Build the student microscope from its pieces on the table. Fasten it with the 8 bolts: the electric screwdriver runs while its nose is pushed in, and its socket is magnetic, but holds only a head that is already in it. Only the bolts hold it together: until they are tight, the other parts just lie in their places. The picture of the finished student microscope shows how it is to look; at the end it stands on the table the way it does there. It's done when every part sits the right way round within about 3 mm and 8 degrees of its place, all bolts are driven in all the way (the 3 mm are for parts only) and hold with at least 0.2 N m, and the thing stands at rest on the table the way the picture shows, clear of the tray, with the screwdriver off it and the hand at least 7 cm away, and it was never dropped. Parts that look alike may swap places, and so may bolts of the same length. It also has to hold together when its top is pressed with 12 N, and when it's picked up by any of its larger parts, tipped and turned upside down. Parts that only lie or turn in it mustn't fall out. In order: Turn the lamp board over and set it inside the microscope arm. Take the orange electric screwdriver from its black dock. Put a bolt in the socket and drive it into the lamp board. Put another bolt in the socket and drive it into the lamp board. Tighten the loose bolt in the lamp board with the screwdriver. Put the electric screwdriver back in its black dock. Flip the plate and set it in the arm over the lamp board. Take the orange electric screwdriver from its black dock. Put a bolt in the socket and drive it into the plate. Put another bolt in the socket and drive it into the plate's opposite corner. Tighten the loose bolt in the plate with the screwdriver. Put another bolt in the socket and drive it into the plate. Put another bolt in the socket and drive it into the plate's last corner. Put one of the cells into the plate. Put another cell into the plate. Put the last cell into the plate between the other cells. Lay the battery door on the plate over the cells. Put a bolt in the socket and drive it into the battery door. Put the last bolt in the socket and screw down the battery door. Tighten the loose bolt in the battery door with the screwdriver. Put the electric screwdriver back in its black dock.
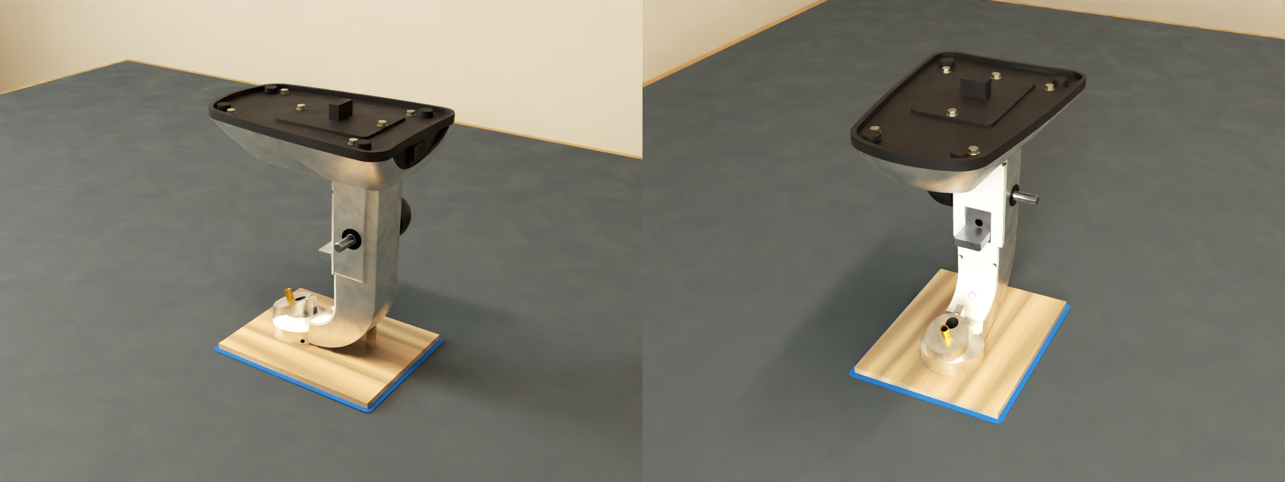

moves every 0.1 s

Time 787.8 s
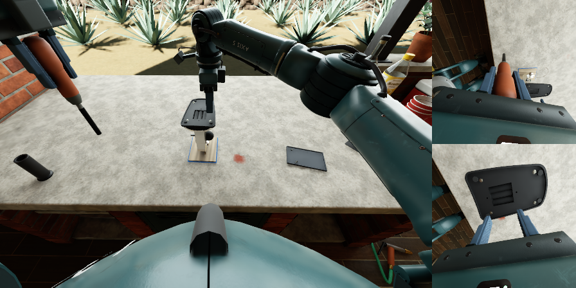C546 R494572362500600501500499600054e549529313 L424533324500600500531500595034e382502267

B498463513
B498462514
B498462515
B498463514
B498465513
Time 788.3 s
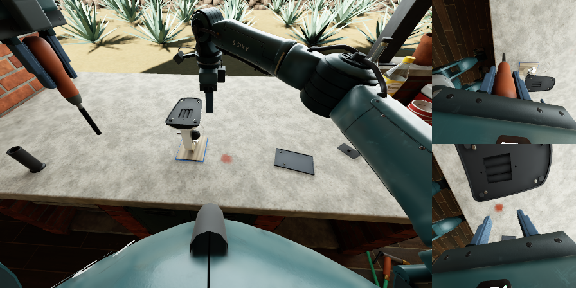C546 R494572362500600501500499600054e549529312 L424533324500600500531500595034e382502266

B498468512
B498472511
B499476509
B499480507
B499486505
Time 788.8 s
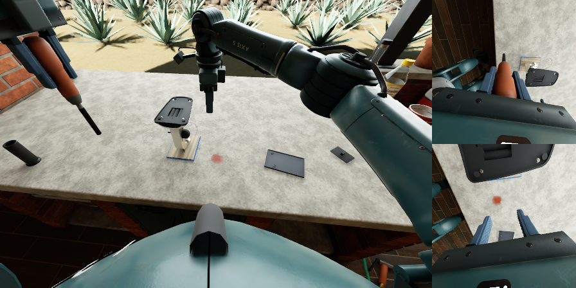C546 R494572362499600501500499600054e549529312 L424533324500600500531500595034e382502266

B499491503
hold
hold
hold
hold
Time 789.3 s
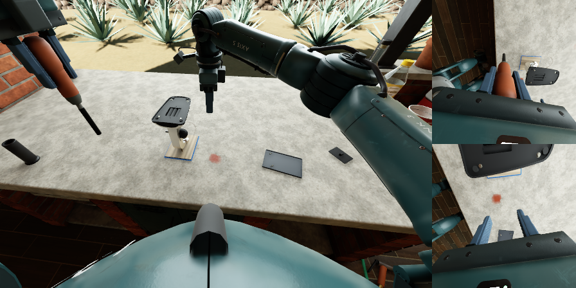C546 R494572362499600501500499600054e549529312 L424533324500600500531500595034e382502266

hold
hold
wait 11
R501500500500500500493
R504501500
R508502500500499500493
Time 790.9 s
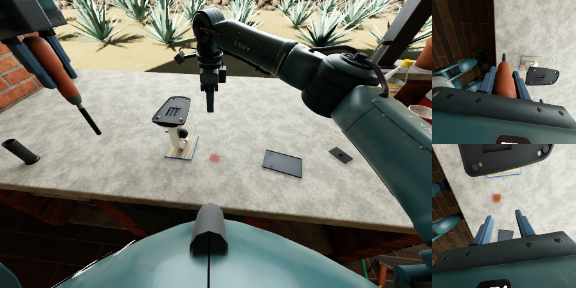C546 R495573362500600501500499600044e550529313 L424533324500600500531500595034e382502266

R516505499500498500493
R525507499500497500493
R535510498500496500493
R542513498500496500493
R547514498500495500493
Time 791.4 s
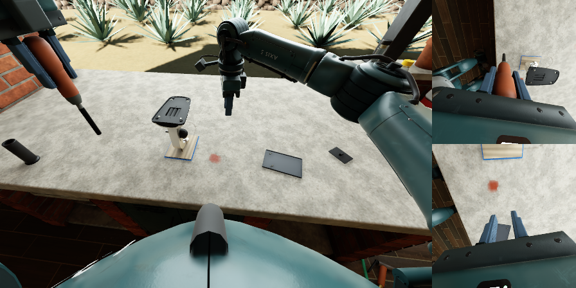C546 R511577362499600501494499600026e565532313 L424533324500600500531500595034e382502266

R549515498499495500494
R550515497499495500500
R549514497500495500500
R549514497500494499500
R549513498500494499500
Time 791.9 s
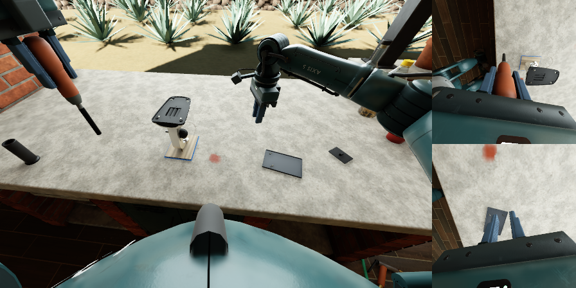C546 R534584361500600501485499599024e587537307 L424533324500600500531500595034e382502266

R548514498499495500500
R548515497499495500500
R548515497500495500500
R549515496500495500500
R549515496500494500500
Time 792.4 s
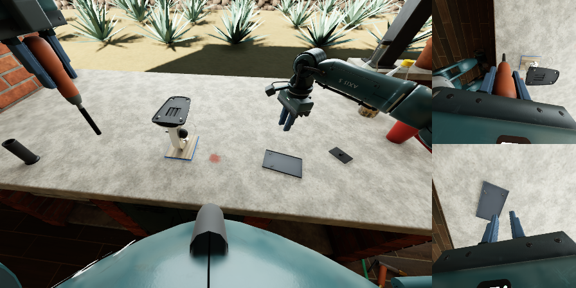C546 R562593359499600500475500597024e603540298 L424533324500600500531500595034e382502266

R547514497500494500500
R548514498500495499500
R549512499500495500500
R550513498500495500500
R550514498500495500500
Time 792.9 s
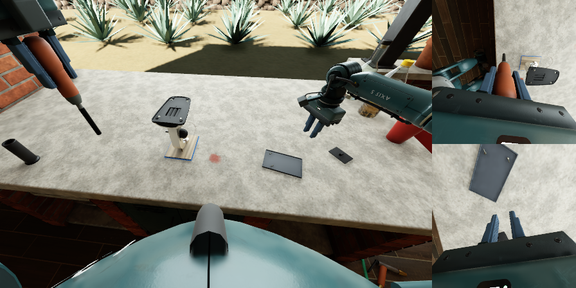C546 R587600358499600500465500594024e613542289 L424533324500600500531500595034e382502266

R549514498500495499500
R549514498500494499500
R550514498500494500500
R551515498500495500500
R549515498500495500500
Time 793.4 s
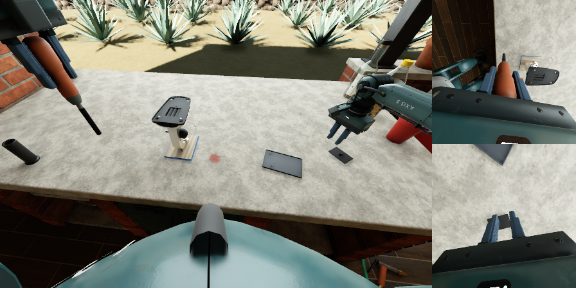C546 R610607358499600500457500590024e617544284 L424533324500600500531500595034e382502266

R545516498500495499500
R537517498500496499500
R528519498500497500500
R519518499500498500500
R512516500
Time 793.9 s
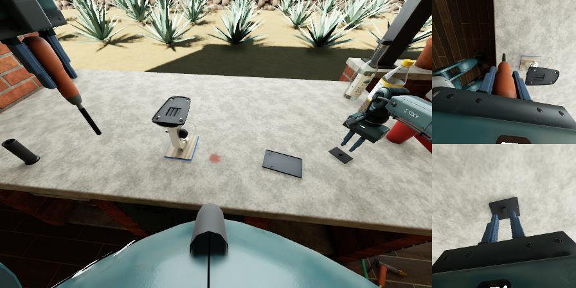C546 R628616357499600499451500587024e615547285 L424533324500600500531500595034e382502266

R505511501501499499500
R501508500
hold
R500502500
hold
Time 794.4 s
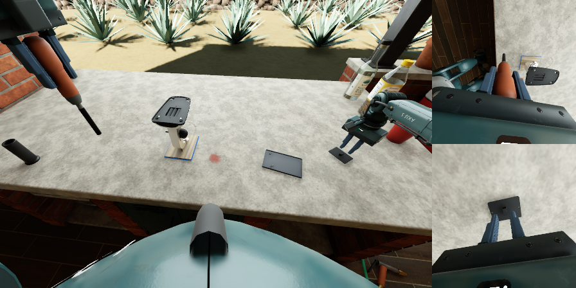C546 R629619357500600500450500587024e615549286 L424533324500600500531500595034e382502266

R500500500
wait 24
R500501500
R500505501
R499510501500501501500
R499515501
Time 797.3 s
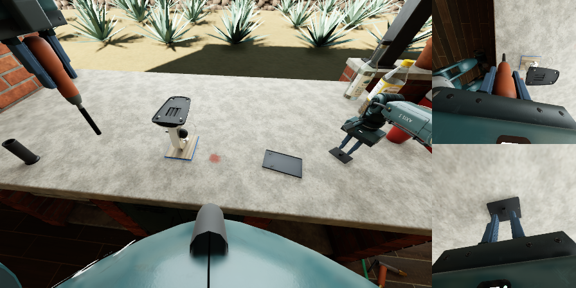C546 R629621357500600500451500587024e614550286 L424533324500600500531500595034e382502267

R500516501500501500500
R500513501
R500508500
R500504500
R500502500
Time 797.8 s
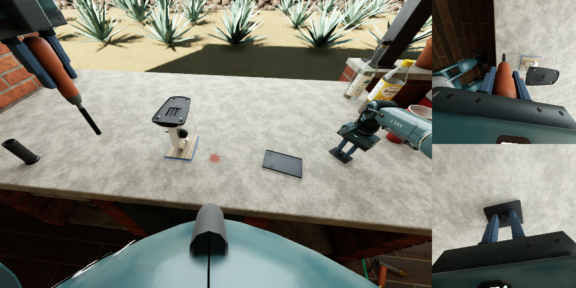C546 R629627358500600500452500588024e611552288 L424533324500600500531500595034e382502267

hold
R500500500500500500476
hold
hold
hold
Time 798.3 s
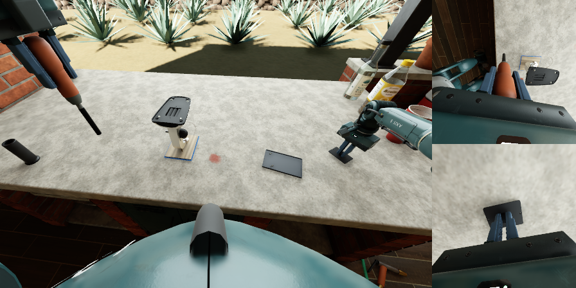C546 R629627358500600500452500587009e611552288 L424533324500600500531500595034e382502266

hold
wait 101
R500498500
R500495500
R501487500
R501480500
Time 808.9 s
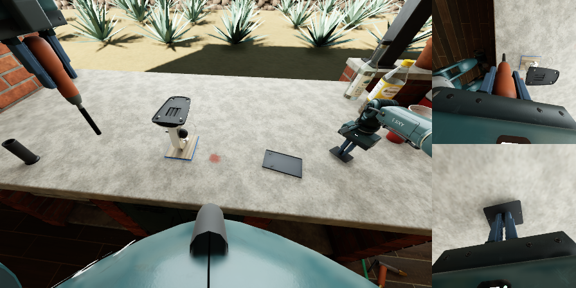C546 R629626358500600500452500588007e612551288 L424533324500600500531500595034e382502266

R500472501
R500470500
R500474500
R500481499
R499490500
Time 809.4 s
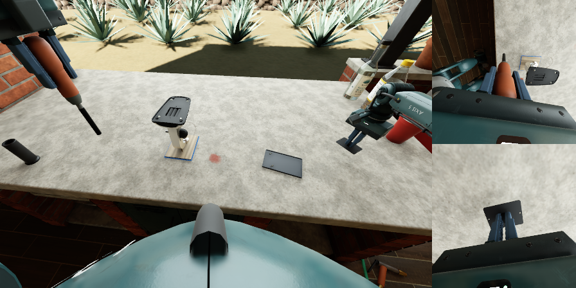C546 R629612358500600500452500588007e616546285 L424533324500600500531500595034e382502267

hold
hold
hold
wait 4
B500502500
B501506500
